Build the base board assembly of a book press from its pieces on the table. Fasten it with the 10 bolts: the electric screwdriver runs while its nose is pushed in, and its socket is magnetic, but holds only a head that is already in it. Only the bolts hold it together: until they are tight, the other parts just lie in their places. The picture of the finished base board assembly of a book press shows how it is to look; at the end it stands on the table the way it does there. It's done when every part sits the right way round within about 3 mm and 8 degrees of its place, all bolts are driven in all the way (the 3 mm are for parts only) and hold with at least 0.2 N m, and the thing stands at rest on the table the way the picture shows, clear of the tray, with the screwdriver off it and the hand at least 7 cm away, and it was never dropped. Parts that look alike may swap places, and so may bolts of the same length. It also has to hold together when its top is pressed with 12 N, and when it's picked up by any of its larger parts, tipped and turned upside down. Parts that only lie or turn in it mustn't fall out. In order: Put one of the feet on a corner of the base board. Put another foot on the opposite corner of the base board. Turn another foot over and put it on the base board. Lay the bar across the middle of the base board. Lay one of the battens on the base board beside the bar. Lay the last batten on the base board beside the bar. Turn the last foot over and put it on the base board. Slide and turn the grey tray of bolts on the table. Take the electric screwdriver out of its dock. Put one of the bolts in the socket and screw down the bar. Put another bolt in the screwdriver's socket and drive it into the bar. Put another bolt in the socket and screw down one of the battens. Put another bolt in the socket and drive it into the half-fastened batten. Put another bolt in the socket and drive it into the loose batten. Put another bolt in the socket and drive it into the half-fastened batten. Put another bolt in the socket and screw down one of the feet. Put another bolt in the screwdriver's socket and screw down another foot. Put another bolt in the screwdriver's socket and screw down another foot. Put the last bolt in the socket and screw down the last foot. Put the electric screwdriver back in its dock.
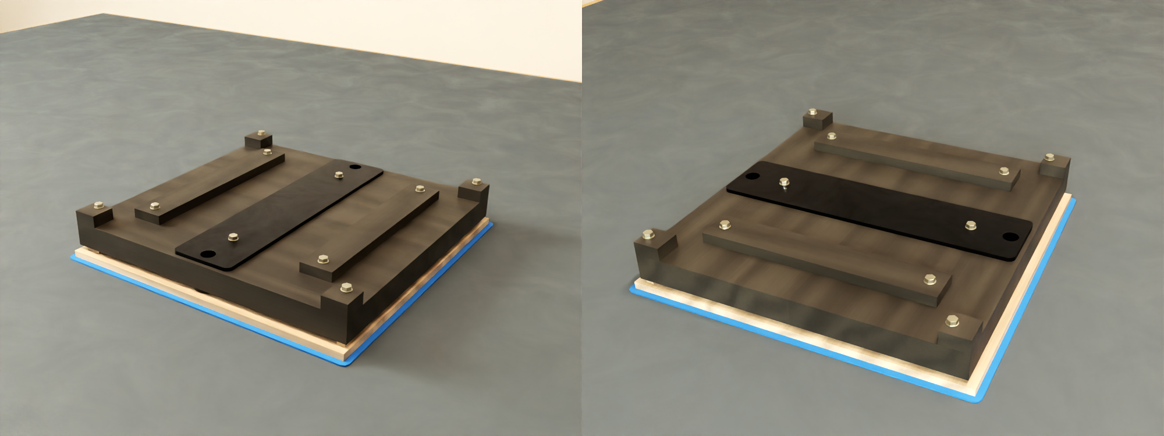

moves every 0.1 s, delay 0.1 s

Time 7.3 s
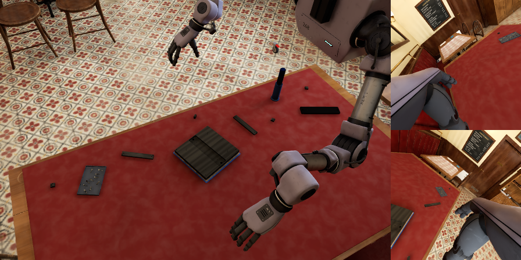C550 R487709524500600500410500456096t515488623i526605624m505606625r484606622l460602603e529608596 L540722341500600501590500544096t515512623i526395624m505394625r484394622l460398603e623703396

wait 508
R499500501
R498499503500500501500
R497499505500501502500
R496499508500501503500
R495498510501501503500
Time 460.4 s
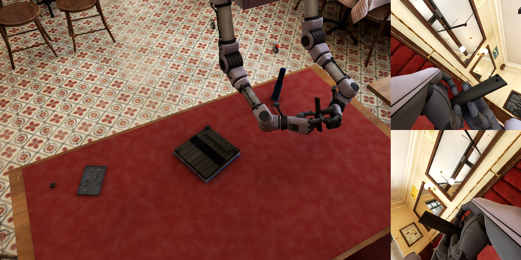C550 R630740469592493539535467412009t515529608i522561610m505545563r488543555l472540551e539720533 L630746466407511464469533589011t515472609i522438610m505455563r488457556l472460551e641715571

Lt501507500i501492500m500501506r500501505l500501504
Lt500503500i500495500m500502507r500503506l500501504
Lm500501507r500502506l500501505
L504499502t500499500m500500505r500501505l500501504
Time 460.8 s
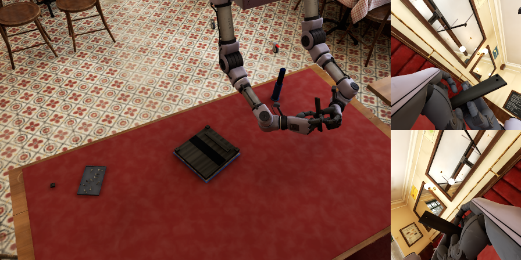C550 R630740469592492540535467412009t515529608i522561610m505545563r488543555l472540551e539720532 L630746466407511464469533589021t516479609i523430610m505457568r488459560l473461555e641715571

L510499504i500500499m500500504l500501503
L515499506m500500502r500500502l500501502
L518498507
L517497507
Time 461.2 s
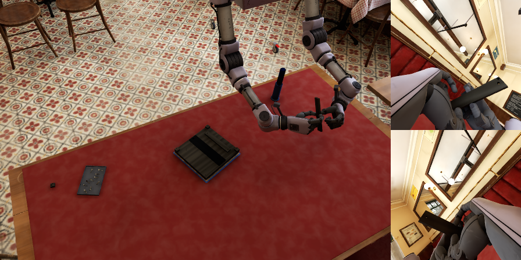C550 R630740469592492540535467412009t515529608i522561610m505545563r488543555l472540551e539720532 L634746467407511464469533589019t515478609i523430610m505457574r489460565l473462559e643715573

L516498506
L511499504
hold
hold
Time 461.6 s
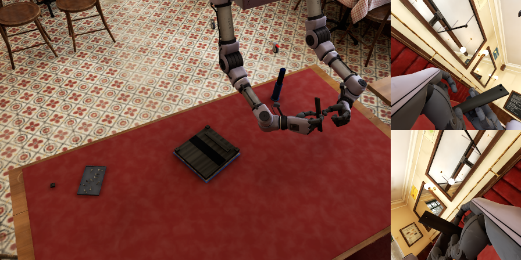C550 R630740469592492540535467412009t515529608i522561610m505545563r488543555l472540551e539720532 L641745470407511464469533589019t515478609i523430609m505457574r489460566l473463559e647715574

hold
hold
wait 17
R499500500
R493501497 L502499502501500499500
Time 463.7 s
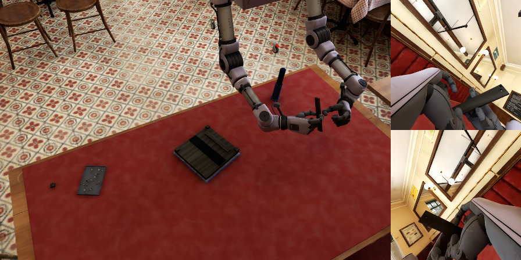C550 R630740469592492540535467412009t515529608i522561610m505545563r488543555l472540551e539720532 L641745470407511464469533589019t515478609i523430609m505457574r489460566l473463559e647715574

R485502494501500500500 L504499505502499497500
R475504492502502503500 L505498508503499495500
R465506491503505506500 L506497510504498494500
R457510493506508511500 L509496513505498492500
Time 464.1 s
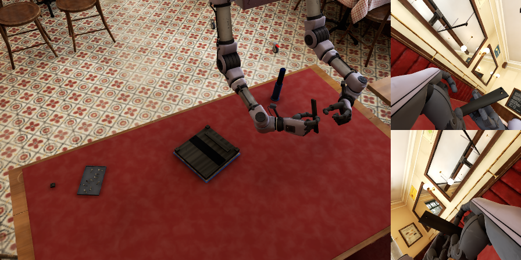C550 R624741467592494538535469412009t515529608i522561610m505545563r488543555l472540551e534721533 L642744472408516463470532590019t515478609i523430609m505457574r489460566l473463559e646717578

R454513495508511515500 L511496516506497491500
R454514497508513517500 L512495518507497489500
R453513497509514517500 L513494519508497488500
R453513496509515517500 L513493519508497488500
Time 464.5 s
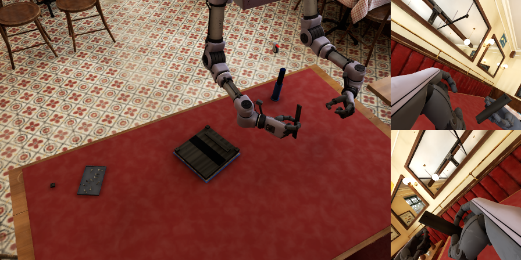C550 R605747464596510525526484405009t515529608i522561610m505545563r488543555l472540551e518724545 L647743478413532462470528591019t515478609i523430609m505457574r489460566l473463559e644721589

R455513496509514517500 L514494520508496488500
R456513496508514517500 L514495520508496488500
R455513495508514517500 L513495520508497488500
R455513494509515517500 L513494520508497488500
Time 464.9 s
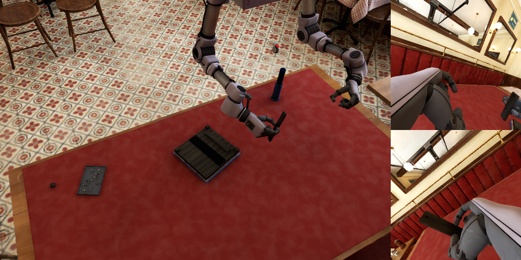C550 R584753462594533508508502400009t515529608i522561610m505545563r488543555l472540551e507724557 L653741487423552463470522593019t515478609i523430609m505457574r489460566l473463559e643723598

R456514494509515518500 L514494520508497488500
R456514494509514518500 L514495519508497487500
R456515494509514518500 L513496519508497487500
R455514494508514518500 L512496519508497488500
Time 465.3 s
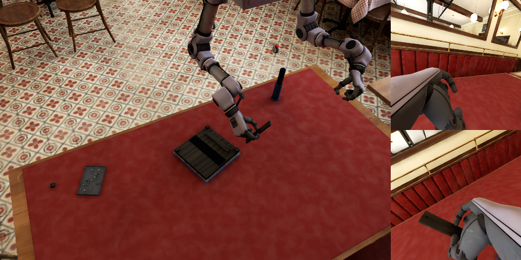C550 R564760459583556496485514402009t515529608i522561610m505545563r488543555l472540551e501723563 L660739496436570467469516594019t515478609i523430609m505457574r489460566l473463559e643724604

R455515494509514518500 L513495519508497488500
R454516494509514519500 L513495519509497488500
R455515493509514519500 L513495518509497488500
R455516493509515519500 L513495519509497487500
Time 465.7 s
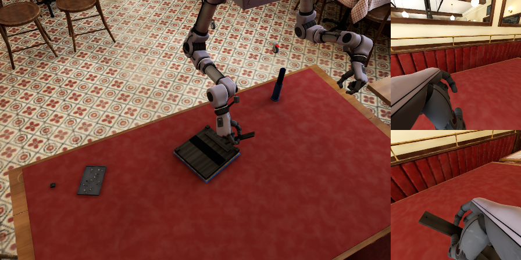C550 R544766456564576489462519410009t515529608i522561610m505545563r488543555l472540551e496721562 L666738505452583473466511594020t515478609i523430609m505457574r489460566l473463559e642724608

R456516493509514519500 L513496519509497487500
R456516494509514518500 L513496519508497488500
R456515493509514518500 L513496519508497488500
R456515493509514519500 L512497519509497488500
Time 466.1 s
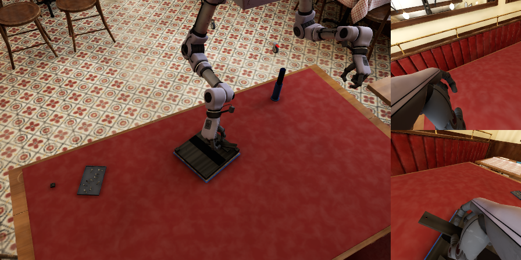C550 R524774453539591490439517423009t515529608i522561610m505545563r488543555l472540551e495721556 L673736514470594482463506593020t515478609i523430609m505457574r489460566l473463559e641724610

R455515492510514519500 L512496518509497487500
R459516493509513517500 L512497516508498488500
R465517494508511515500t504517492 L510497514507498490500
R477519497505508511500 L508498512506498492500
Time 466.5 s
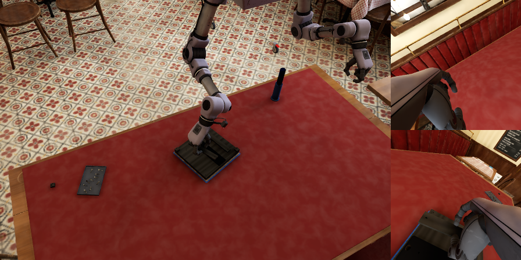C550 R504780450514599497422509438009t515529608i522561610m505545563r488543555l472540551e497721547 L679735522488599492459502591020t515478609i523430609m505457574r489460566l473463559e638725609

R488521498503504506500 L506498509505498494500
R495520500502502503500 L505499507504499495500
R499517501 L504499505
R501510500 L502500502501500498500
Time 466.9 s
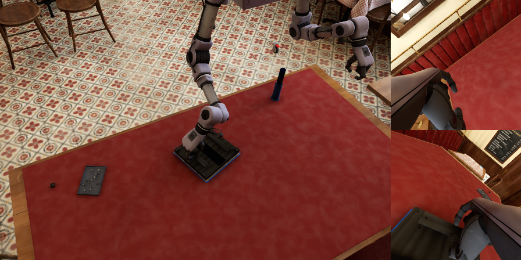C550 R497788450504600502417504444009t515529608i522561610m505545563r488543555l472540551e502721542 L682734526497600499457500590020t515478609i523430609m505457574r489460566l473463559e635725608

hold
hold
hold
hold
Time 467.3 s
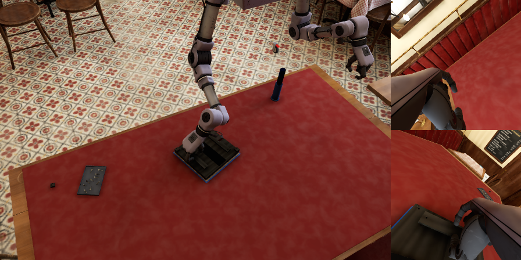C550 R497791450503600502417504445009t515529608i522561610m505545563r488543555l472540551e503721541 L683734527500600500457500590020t515478609i523430609m505457574r489460566l473463559e635725608

hold
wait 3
Ri499484491
hold
hold
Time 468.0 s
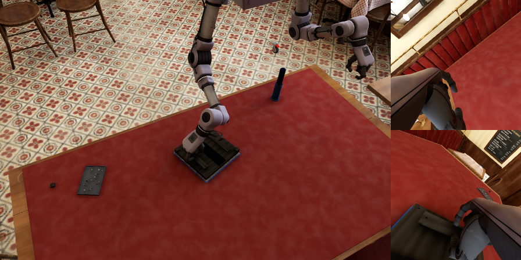C550 R497791450503600502417504445009t515529608i522561610m505545563r488543555l472540551e503721541 L683734527500600500457500590020t515478609i523430609m505457574r489460566l473463559e635725608

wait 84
R500501500t503516492i499484490
R501503502500500498500
R503505503500500497500
R504507503500499497500
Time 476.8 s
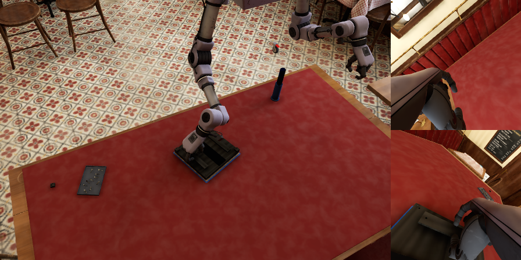C550 R497792450504600502417505445009t515529608i522561610m505545563r488543555l472540551e503721541 L683734527500600500457500590020t515478609i523430609m505457574r489460566l473463559e635725608

R504507503500499497500
R502505502
R500503500
R500502499
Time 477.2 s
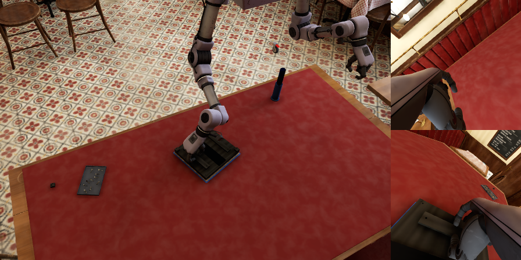C550 R499794451508600502417508444009t515529608i522561610m505545563r488543555l472540551e503721542 L683734527500600500457500590020t515478609i523430609m505457574r489460566l473463559e635725608

R499502499
R499503500
R500503500
hold
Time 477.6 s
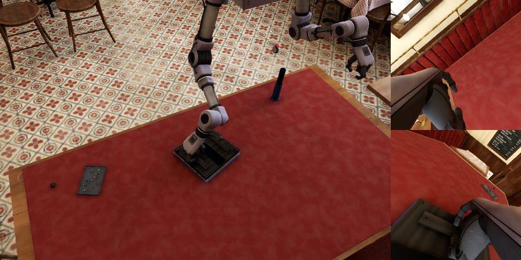C550 R499795451508600502417508444009t515528608i522561610m505545563r488543555l472540551e504721542 L683734527500600500457500590020t515478609i523430609m505457574r489460566l473463559e635725608

Rt503517493i499484491
hold
hold
Ri499488492
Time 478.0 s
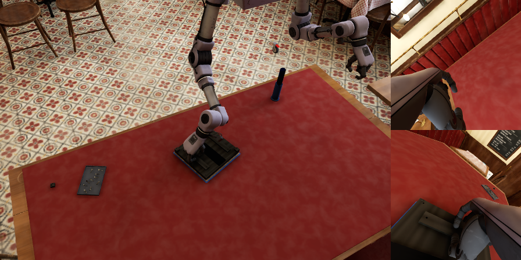C550 R499795451508600502418507444004t515531608i522555608m505545563r488543555l472540551e504721542 L683734527500600500457500590020t515478609i523430609m505457574r489460566l473463559e635725608

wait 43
Rt502514494i499490493
Rt501506498i500495498
Rt500499500i500501500
hold
Rt500499500i500502500
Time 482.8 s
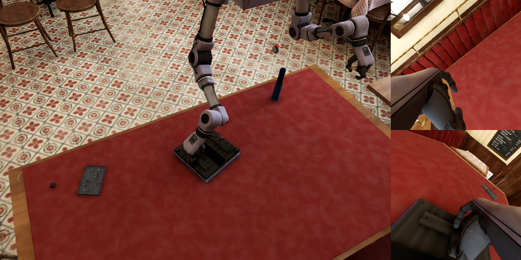C550 R499795451508600502418507444005t515530608i522555608m505545563r488543555l472540551e504722542 L683734527500600500457500590020t515478609i523430609m505457574r489460566l473463559e635725608

Rt500498500
Rt500497501i500504501
Rt500492502i501510501m500499502r500499502l500499502
Rt500489502i501517501m500499506r500499505l501498505
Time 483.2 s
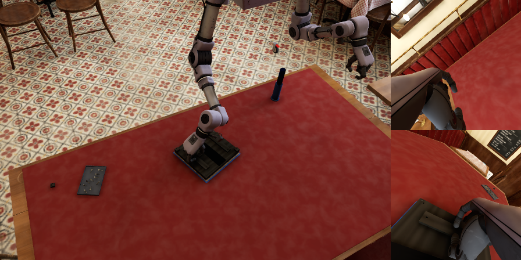C550 R499795451508600502418507444006t515530607i522556608m505545563r488543555l472540551e504722542 L683734527500600500457500590020t515478609i523430609m505457574r489460566l473463559e635725608

Ri502519502m500498507r500499505l501498506
Rt500498500i501517503m500499507r500499505l500499505
Rt500502500i501516504m500500505r500499505l500499504 L499500500
R496501499i501515504r500499504
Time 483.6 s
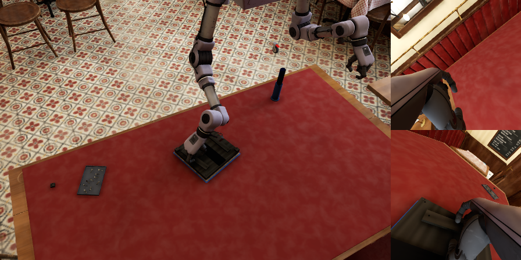C550 R499795451508600501418507444022t515520609i523571607m505543571r489541562l473538557e504722542 L683734527500600500457500590020t515478609i523430609m505457574r489460566l473463559e635725608

Ri501509504m500501502r500499503
hold
Ri500507505
Ri500505504
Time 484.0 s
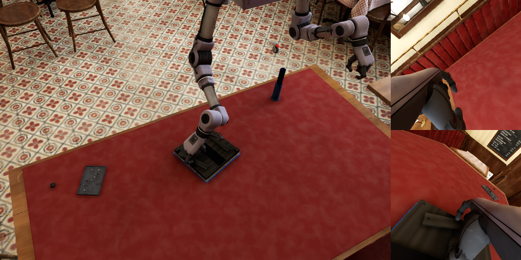C550 R499795450508600501418507444023t515522609i524575608m505544574r489540566l473537559e504722542 L683734527500600500457500590020t515478609i523430609m505457574r489460566l473463559e635725608

R499504503501501499500i500504504
Ri500504504
Ri500503504
Ri500503504
Ri500502504
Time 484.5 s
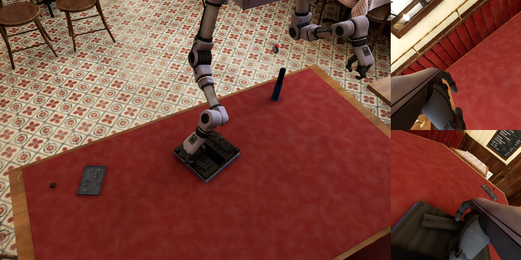C550 R499794450508600501417507444022t515522609i523574610m505544574r489540566l473537559e503721542 L683734527500600500457500590020t515478609i523430609m505457574r489460566l473463559e635725608

hold
R500506504i500502503
Ri500502503
hold
Ri500502502
Ri500502502
hold
Ri500501502
hold
hold
hold
Ri500500502
hold
Ri500500501
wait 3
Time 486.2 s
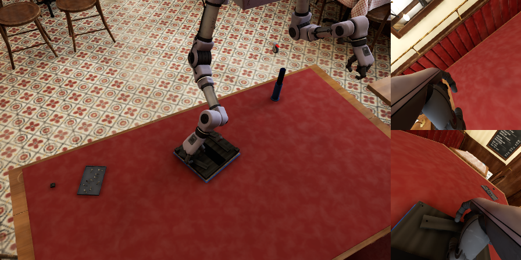C550 R498794450508600501417507444021t515522609i523571610m505544574r489540566l473537559e503721542 L683734527500600500457500590020t515478609i523430609m505457574r489460566l473463559e635725608

hold
Ri500500502
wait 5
Ri500499501
hold
hold
hold
hold
Ri500501502
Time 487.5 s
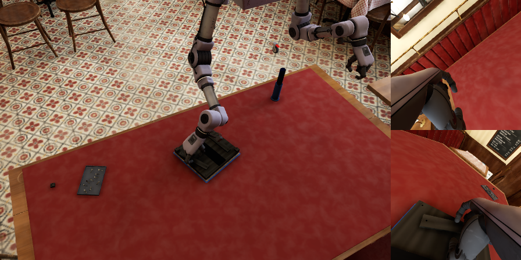C550 R498795450508600501417507444020t515522609i523570609m505544574r489540566l473537559e503721542 L683734527500600500457500590020t515478609i523430609m505457574r489460566l473463559e635725608

hold
Ri500502502
Ri500503503
hold
hold
Ri500504503
hold
hold
Ri500505503
hold
hold
Ri500505503
hold
Ri500506503
hold
hold
Ri500506504
hold
hold
hold
Ri500507504
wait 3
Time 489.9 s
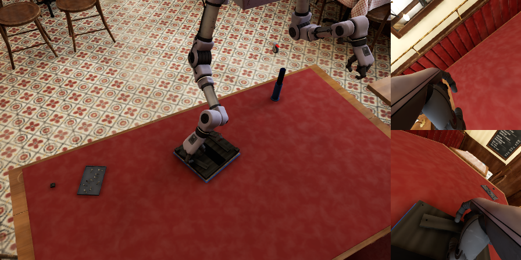C550 R498795450508600501417507444020t515522609i523570609m505544574r489540566l473537559e503721542 L683734527500600500457500590020t515478609i523430609m505457574r489460566l473463559e635725608

hold
hold
hold
hold
Ri500508504
hold
hold
hold
hold
hold
hold
Ri501508505
hold
hold
hold
Ri501509504
hold
hold
hold
hold
hold
hold
hold
hold
hold
hold
hold
hold
hold
Ri501509504
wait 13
Ri501510503
hold
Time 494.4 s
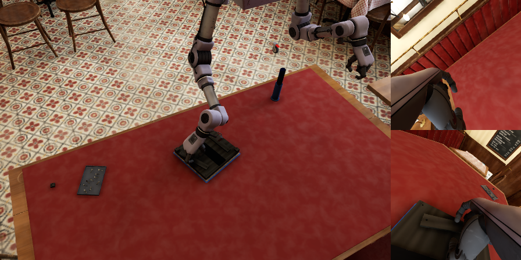C550 R499794450508600501417507444021t515522609i523571610m505544574r489540566l473537559e503721542 L683734527500600500457500590020t515478609i523430609m505457574r489460566l473463559e635725608

hold
hold
Ri501508504
hold
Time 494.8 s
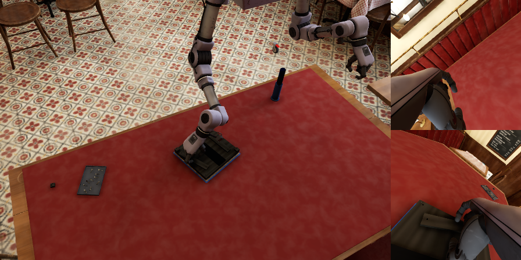C550 R499795450508600501417507444021t515522609i523572609m505544574r489540566l473537559e503721542 L683734527500600500457500590020t515478609i523430609m505457574r489460566l473463559e635725608

hold
hold
Ri500508505
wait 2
Ri500508505
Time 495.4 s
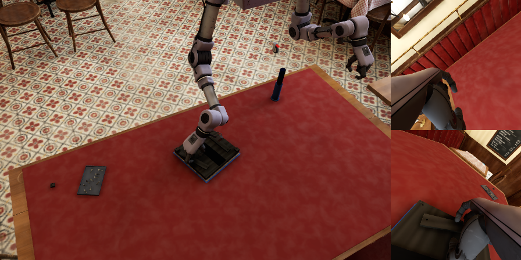C550 R499794450508600501417507444021t515522609i523571609m505544574r489540566l473537559e503721542 L683734527500600500457500590020t515478609i523430609m505457574r489460566l473463559e635725608

hold
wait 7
Ri501508504
hold
hold
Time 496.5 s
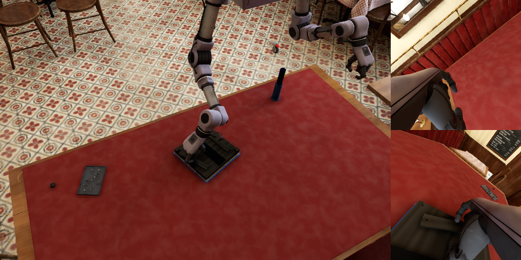C550 R499794450508600501417507444020t515522609i523571610m505544574r489540566l473537559e503721542 L683734527500600500457500590020t515478609i523430609m505457574r489460566l473463559e635725608

hold
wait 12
R500505503
R500501503i501509503
R500498502
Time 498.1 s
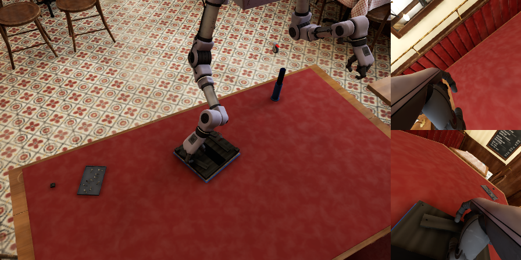C550 R499794450508600501417507444020t515522609i523571610m505544574r489540566l473537559e503721542 L683734527500600500457500590020t515478609i523430609m505457574r489460566l473463559e635725608

R499497501501498500500
R498496500500497501500i500503501
R498496499500497501500i499494498
R498498499500496501500i499492497
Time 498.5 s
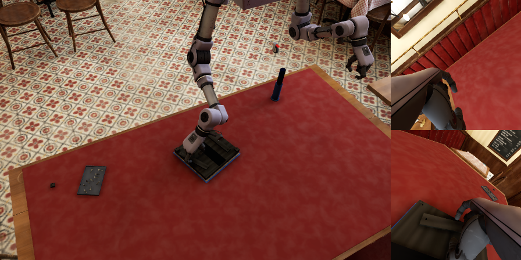C550 R498793451508600501418507443025t515522609i524579613m505544574r489540566l473537559e502721543 L683734527500600500457500590020t515478609i523430609m505457574r489460566l473463559e635725608

R498499499499495502500
R498498500499496502500
R499498499500496501500
R499498498500496501500
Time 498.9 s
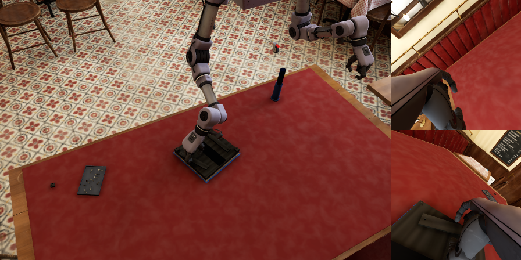C550 R497792450505600501422504438021t515522609i523572610m505544574r489540566l473537559e501721544 L683734527500600500457500590020t515478609i523430609m505457574r489460566l473463559e635725608

R498499499499496502500
R498499500499495502500
R499499499499495502500
R498498498499496502500
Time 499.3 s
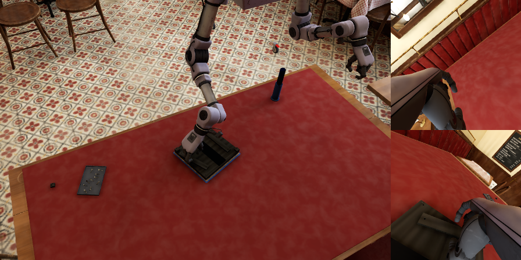C550 R497791450502600501426502432021t515522609i523571610m505544574r489540566l473537559e500721545 L683734527500600500457500590020t515478609i523430609m505457574r489460566l473463559e635725608

R498499499500496501500
R499499500500497501500
hold
hold
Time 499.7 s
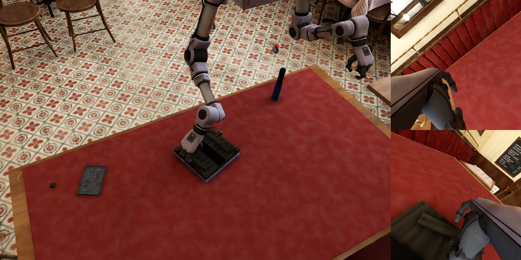C550 R496790449500600500430500428021t515522609i523571610m505544574r489540566l473537559e499721545 L683734527500600500457500590020t515478609i523430609m505457574r489460566l473463559e635725608

hold
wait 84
R500501500
R499503499
R499506498
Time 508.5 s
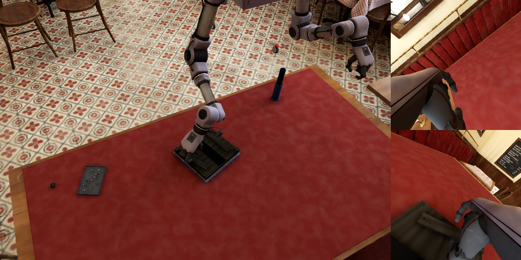C550 R496791449500600500430500428021t515522609i523571610m505544574r489540566l473537559e499721545 L683734527500600500457500590020t515478609i523430609m505457574r489460566l473463559e635725608

R499507498500499500500
R500507498
R499506498
R499505498
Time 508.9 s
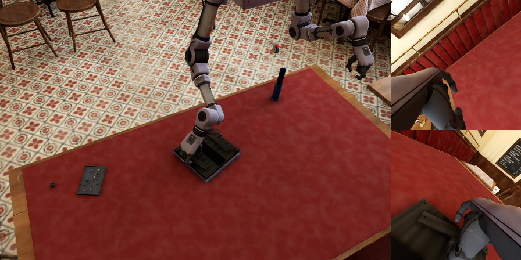C550 R496794449500600500431500428021t515522609i523571610m505544574r489540566l473537559e500721544 L683734527500600500457500590020t515478609i523430609m505457574r489460566l473463559e635725608

R500504499
R500503500t501499500i500498500
Rt500502500i499495500
Rt500503500
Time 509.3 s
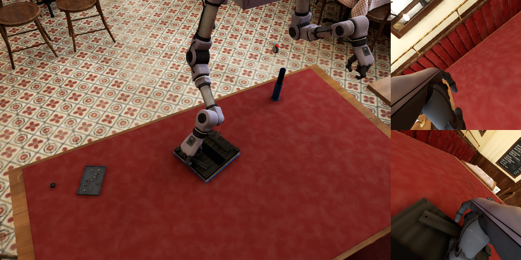C550 R496795448500600500431500428021t515522609i523571610m505544574r489540566l473537559e501721543 L683734527500600500457500590020t515478609i523430609m505457574r489460566l473463559e635725608

Rt500504500i500495500
Ri499495500
Rt500503499i499495500
Ri500495500
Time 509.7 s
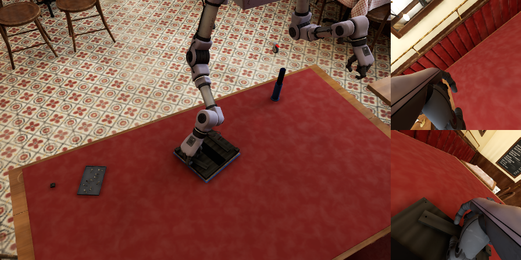C550 R495795448500600500431500428014t516525609i522564610m505544574r489540566l473537559e501721543 L683734527500600500457500590020t515478609i523430609m505457574r489460566l473463559e635725608

Rt500503500i500495500
Rt500503500i500497500
Rt501504498i500495497m500500499r500500499
Rm500500497r500500498l500501498
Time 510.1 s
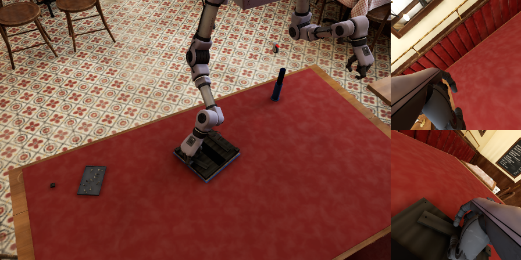C550 R495795448500600500431500428009t515527609i522560611m505544574r489540566l473537559e501721543 L683734527500600500457500590020t515478609i523430609m505457574r489460566l473463559e635725608

Rt501507498i500492496r500500497l500500498
Rm500500497r500500497l500500497
Rt501508498i500491496m500500497l500500498
Rt501509497r500501498l500501498
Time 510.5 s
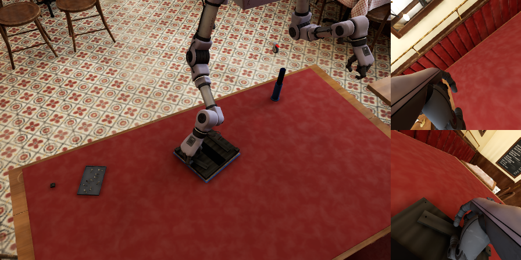C550 R495795448500600500431500428009t515527608i522560610m505544571r489540563l473537557e501721543 L683734527500600500457500590020t515478609i523430609m505457574r489460566l473463559e635725608

R500498500t501510497i499490495m500500498r500501498
R501495500t501511496i499490494l500501499
R501493501500502500500i499489494m500500498r500501499l500501499
R501493501500505499500t501512495i499488493r500501499
